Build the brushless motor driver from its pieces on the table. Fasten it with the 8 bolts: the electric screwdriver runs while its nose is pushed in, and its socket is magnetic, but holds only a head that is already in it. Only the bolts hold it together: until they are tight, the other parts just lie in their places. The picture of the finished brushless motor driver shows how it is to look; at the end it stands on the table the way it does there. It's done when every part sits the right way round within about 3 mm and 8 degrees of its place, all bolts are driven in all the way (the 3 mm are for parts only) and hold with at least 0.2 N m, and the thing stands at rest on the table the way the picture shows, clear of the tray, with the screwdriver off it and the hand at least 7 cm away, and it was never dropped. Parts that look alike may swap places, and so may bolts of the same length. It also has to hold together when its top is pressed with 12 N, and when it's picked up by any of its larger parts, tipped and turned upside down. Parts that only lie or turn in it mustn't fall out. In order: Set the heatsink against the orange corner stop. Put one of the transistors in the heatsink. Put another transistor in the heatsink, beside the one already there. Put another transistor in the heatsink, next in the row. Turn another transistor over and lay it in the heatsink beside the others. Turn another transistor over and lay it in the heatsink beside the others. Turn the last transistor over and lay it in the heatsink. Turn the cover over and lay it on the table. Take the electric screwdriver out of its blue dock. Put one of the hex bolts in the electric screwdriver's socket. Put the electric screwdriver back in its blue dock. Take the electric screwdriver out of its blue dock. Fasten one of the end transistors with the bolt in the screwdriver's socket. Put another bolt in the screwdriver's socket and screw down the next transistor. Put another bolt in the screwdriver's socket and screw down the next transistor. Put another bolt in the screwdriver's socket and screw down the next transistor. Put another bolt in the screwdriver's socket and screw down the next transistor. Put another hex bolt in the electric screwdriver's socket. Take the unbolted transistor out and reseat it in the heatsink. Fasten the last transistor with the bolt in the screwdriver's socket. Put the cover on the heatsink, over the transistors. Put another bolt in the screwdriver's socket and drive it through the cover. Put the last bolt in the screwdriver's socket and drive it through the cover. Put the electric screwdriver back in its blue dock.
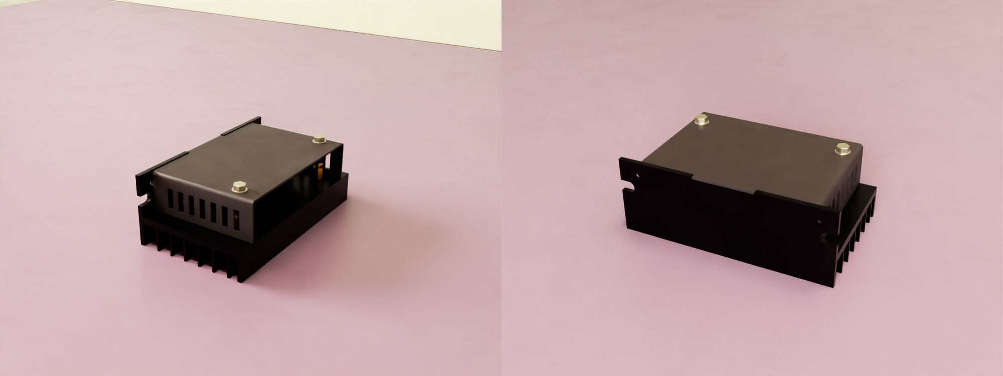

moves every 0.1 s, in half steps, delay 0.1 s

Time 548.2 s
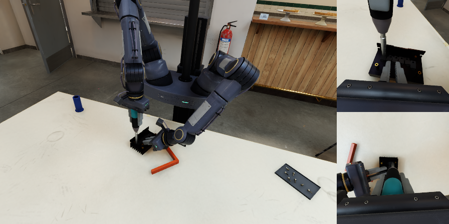C535 R474630410499600498413500550033e463516467 L483658411428557540549500587011e569561401

hold
hold
hold
hold
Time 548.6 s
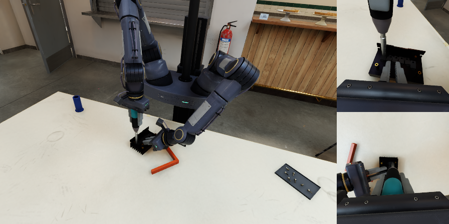C535 R474630410499600498413500550033e463516467 L483658411428557540549500587011e569561401

hold
hold
hold
hold
hold
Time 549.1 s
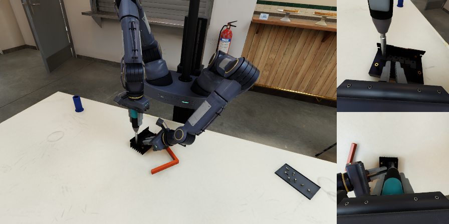C535 R474630410499600498413500550033e463516467 L483658411428557540549500587011e569561401

hold
hold
hold
hold
hold
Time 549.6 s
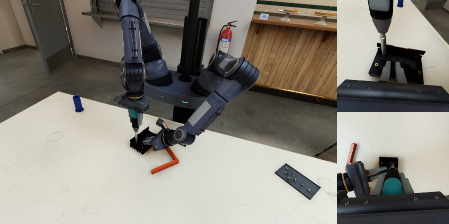C535 R474630410499600498413500550033e463516467 L483658411428557540549500587011e569561401

hold
hold
hold
hold
hold
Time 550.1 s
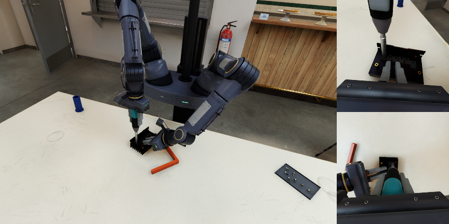C535 R474630410499600498413500550033e463516467 L483658411428557540549500587011e569561401

hold
hold
hold
hold
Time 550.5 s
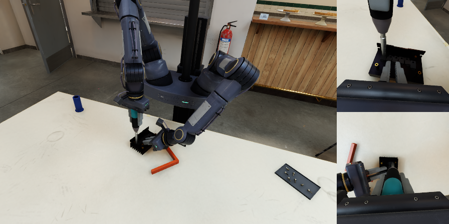C535 R474630410499600498413500550033e463516467 L483658411428557540549500587011e569561401

hold
hold
hold
hold
hold
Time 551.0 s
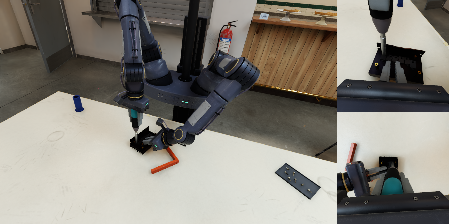C535 R474630410499600498413500550033e463516467 L483658411428557540549500587011e569561401

hold
hold
hold
hold
hold
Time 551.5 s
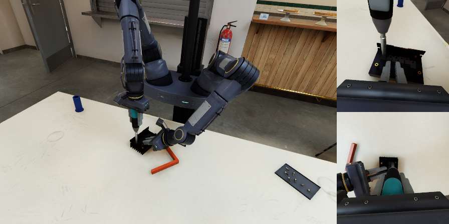C535 R474630410499600498413500550033e463516467 L483658411428557540549500587011e569561401

hold
hold
hold
hold
hold
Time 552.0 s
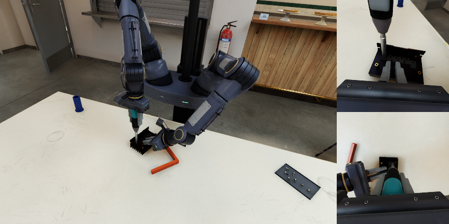C535 R474630410499600498413500550033e463516467 L483658411428557540549500587011e569561401

hold
hold
R501498502
R501494502
R501486502
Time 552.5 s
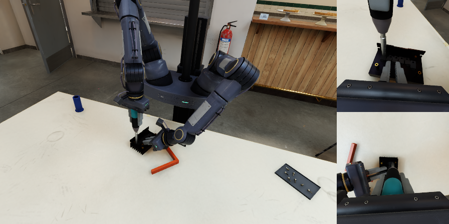C535 R474630410499600498413500550033e463516467 L483658411428556540549500587011e569561401

R501476502
R501466502
R501460502
R501450502 L504502499
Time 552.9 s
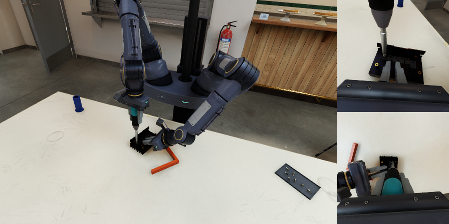C535 R474626410500600498413500550033e462515469 L483658411428557540549500587011e569561401

R502438501 L508492498
R502430501498500501500 L520474490
R502426499 L532456481
R500440500 L553454473496502499500
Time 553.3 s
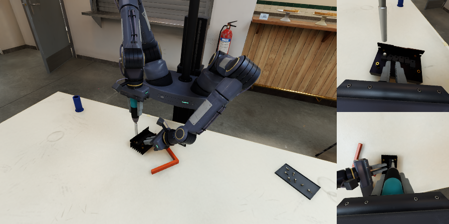C535 R474615410499600498413500550033e462511475 L485656410429557540549500587011e570559402

R501462502 L569462470490504501500
R501480502 L587476471478508502500
L599488476467514501500
R501496502 L609496480460518499500
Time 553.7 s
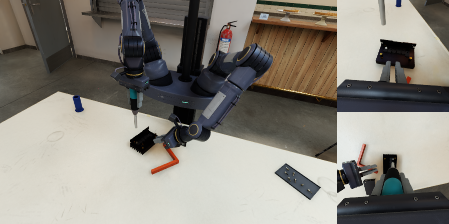C535 R474606410499600498413501550033e462509479 L496649405429559538551505586011e580549405

L609500482460520499500
L614504478460522499500
L614506478462522496500
L614506478462522496500
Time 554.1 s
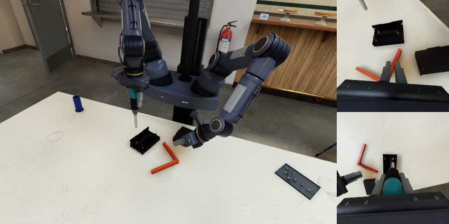C535 R474606410499600498413500550033e462509479 L521649399434570528562530572011e594542410

L612504479463524496500
L616502478463524494500
L614500478462524492500
L611502481464524491500
